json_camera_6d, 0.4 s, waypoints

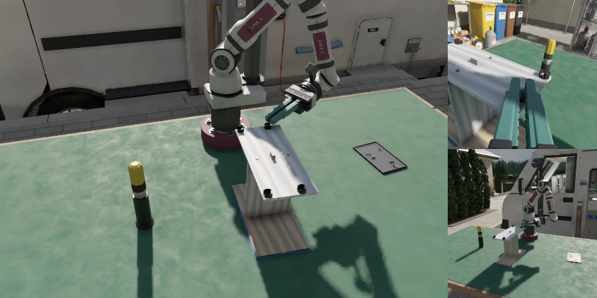R 128 -81 1014, -72 52 -45, -68 -44 58, 6. Camera 745, 0 -81 -58
{"arm": {"position": [0.128, -0.081, 1.014], "rotation": [-0.103, -0.728, -0.678, -0.683, -0.443, 0.580], "gripper": 0.006}}

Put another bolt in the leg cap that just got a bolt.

{"arm": {"position": [0.127, -0.081, 1.015], "rotation": [-0.129, -0.747, -0.653, -0.683, -0.410, 0.604], "gripper": 0.000}}
